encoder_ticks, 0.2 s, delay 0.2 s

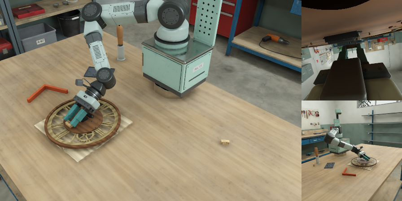R joints 63 96 55 121 -10 -55 104, 533 -77 62, 89 6 -46, -7 100 0, 30. Camera 889 698 791, -57 -54 -62, -70 71 2
2765,3138,2669,3430,1937,1424,3235,30

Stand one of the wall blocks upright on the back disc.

2766,3141,2667,3426,1932,1428,3236,2
